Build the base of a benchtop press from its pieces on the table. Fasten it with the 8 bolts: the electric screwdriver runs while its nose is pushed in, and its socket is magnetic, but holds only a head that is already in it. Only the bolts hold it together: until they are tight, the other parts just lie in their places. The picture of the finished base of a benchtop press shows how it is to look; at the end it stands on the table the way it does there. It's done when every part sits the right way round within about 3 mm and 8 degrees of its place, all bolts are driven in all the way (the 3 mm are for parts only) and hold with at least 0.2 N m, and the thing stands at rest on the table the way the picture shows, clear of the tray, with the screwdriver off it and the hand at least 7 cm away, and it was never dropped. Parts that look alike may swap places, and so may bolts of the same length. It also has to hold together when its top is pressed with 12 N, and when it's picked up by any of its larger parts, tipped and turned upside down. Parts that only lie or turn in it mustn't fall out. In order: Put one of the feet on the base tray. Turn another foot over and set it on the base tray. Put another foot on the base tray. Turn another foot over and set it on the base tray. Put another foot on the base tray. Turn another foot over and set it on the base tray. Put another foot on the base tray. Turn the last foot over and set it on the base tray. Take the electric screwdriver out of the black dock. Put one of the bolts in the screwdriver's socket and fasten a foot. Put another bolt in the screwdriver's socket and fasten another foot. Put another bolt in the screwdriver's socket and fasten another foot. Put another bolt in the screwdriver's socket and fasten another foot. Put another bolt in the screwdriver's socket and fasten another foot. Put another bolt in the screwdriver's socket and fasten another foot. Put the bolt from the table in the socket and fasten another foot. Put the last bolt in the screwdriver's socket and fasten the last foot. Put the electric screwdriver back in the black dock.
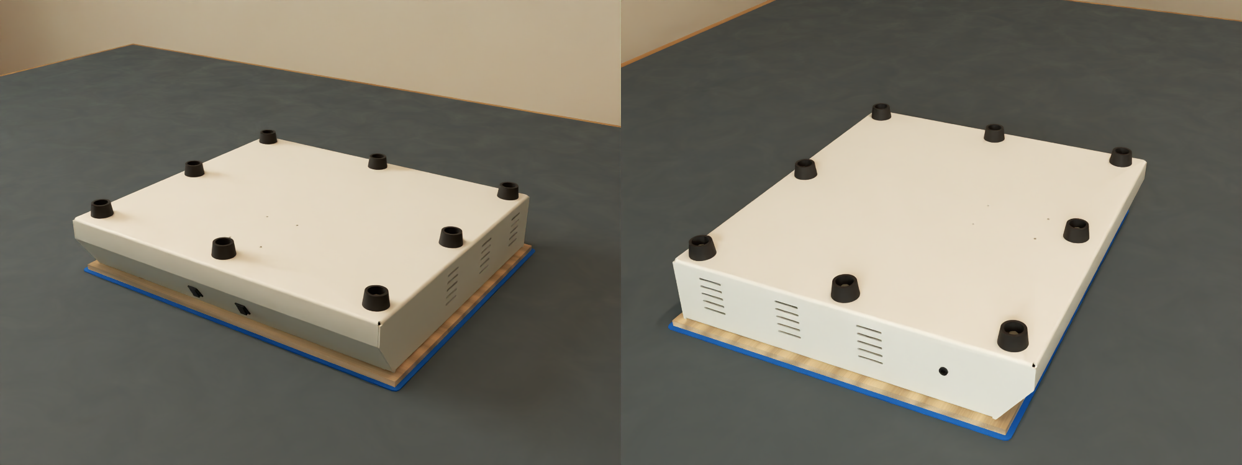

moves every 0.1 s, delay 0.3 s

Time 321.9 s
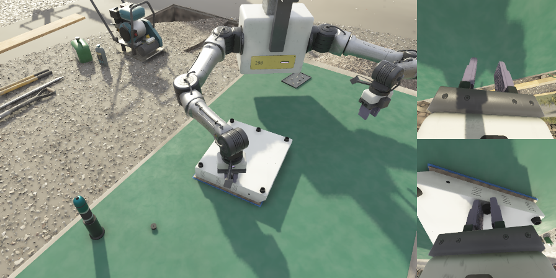C544 R520704404500600500400500498018e481660476 L654680463500600500592501538037e712656516

R500496500
R500488500
R500481500500499500500
R498477499502496501500
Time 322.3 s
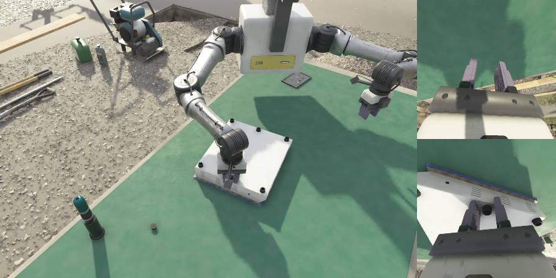C544 R520705404500600500400500498030e481660476 L654680463500600500592501538037e712656516

R497480498503491501505
R496490498505487501500
R494499499506484502503
R493502498506483503500
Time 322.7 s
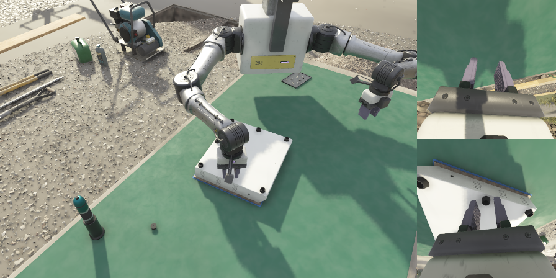C544 R519696404499600502400499493030e481657475 L654680463500600500592501538037e712656516

R494501498506483503500
R494501497506483503500
R492501497506483503500
R492501497506483503500
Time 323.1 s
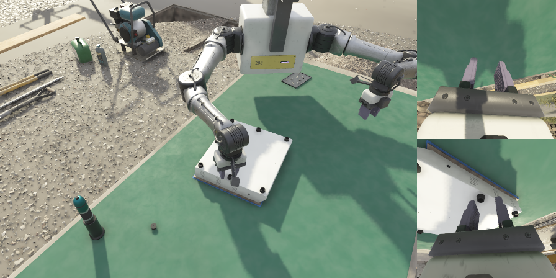C544 R517695403494599509405498469035e486655474 L654681463500600500592501538037e712656516

R492501497505483503500
R491502497505483504500
R490502496505483504503
R489502495505483504500
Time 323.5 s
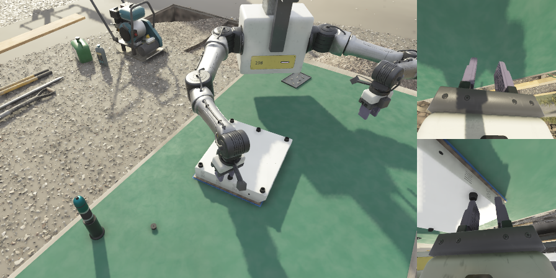C544 R514696402487598516416498445033e492653472 L654680463500600500592501538037e712656516

R489502494504483505500
R489502494504484505500
R488502494503483505500
R487501493503483506500
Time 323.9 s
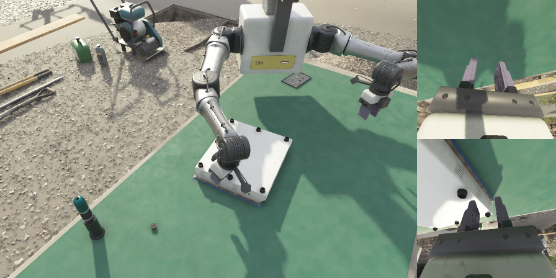C544 R509697400477595519433498425033e498653470 L654680463500600500592501538037e712656516

R486502493503483506500
R487502492503483506500
R485503492502483506500
R485503491501483506500
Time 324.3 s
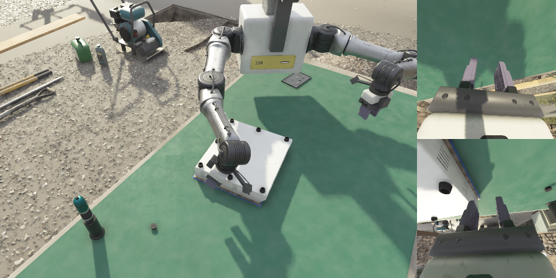C544 R504697397464592516455498411036e503653469 L654681463500600500592501538037e712656516

R484503491501483506500
R484502491501483507500
R484502491501483507500e489497502
R485502490500483506500
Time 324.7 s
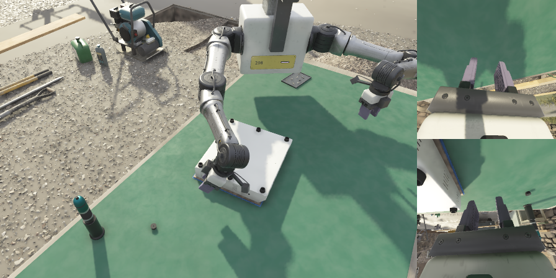C544 R497699393453588508480498402036e503654469 L654680463500600500592501538037e712656516

R484502490499483506500
R483503490499483506500
R483503489499484506500
R484502488499484506500
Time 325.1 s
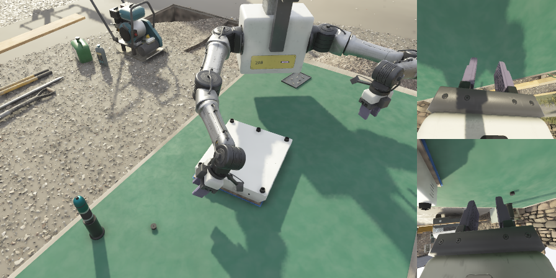C544 R490699389444583495506498400036e499653470 L654680463500600500592501538037e712656516

R484502488498483506500
R483503488497483506500
R482503488497483506500
R482503488497483506500
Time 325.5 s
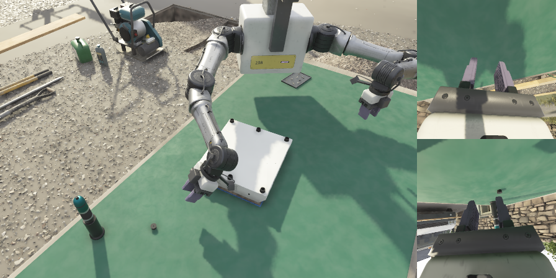C544 R483701384440577479531498405036e492653472 L654680463500600500592501538037e712656516

R482503487497483506500
R482503487496483505500
R482503487495482504500e482500508
R482503487495483504500 Le500501500
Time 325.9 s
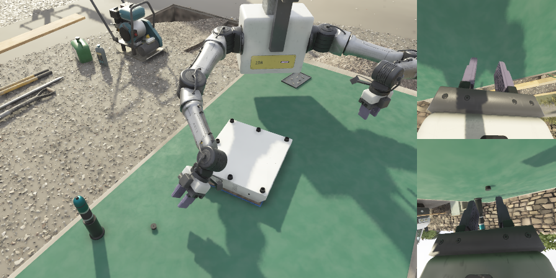C544 R475702378441570460555498416036e484654474 L654681463499600500592501538037e712656516

R481503487495483504500e485503507
R481504487495483504500
R482500487495483504500
R483504487495483504500
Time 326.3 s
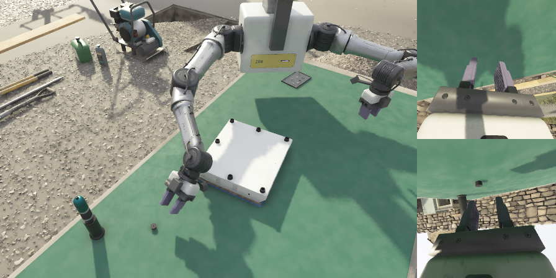C544 R467704372450563441575497434036e477655477 L654681463500600500592501538037e713655516

R484503488495484504500
R485502490495487503500
R488502492496489502500
R492502494498492502500
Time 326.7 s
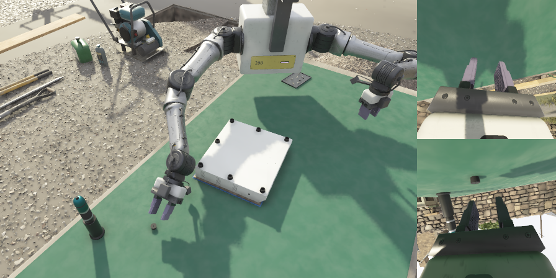C544 R459705366464556425590498455036e473658480 L654680463500600500592501538037e712656516

R495501496498495501500
hold
R499500500
hold
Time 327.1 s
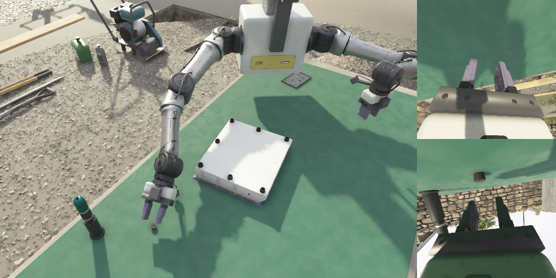C544 R455706363474551418595500469036e473662480 L654681463500600500592501538037e712656516

hold
hold
hold
hold
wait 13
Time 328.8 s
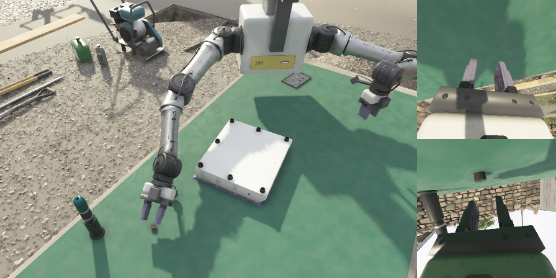C544 R454706362474550417595499470036e473662480 L654680463500600500592501538037e712656516

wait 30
R500501500
R500506500
R500511500
R500515500
R500516500
R499513500
R499508500
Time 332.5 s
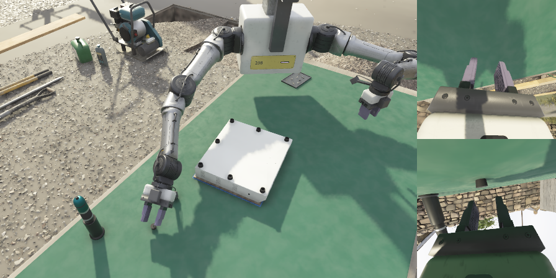C544 R454709362474550417595499470036e474664480 L654681463500600500592501538037e712656516

R500505500
hold
hold
R499499500500500500464
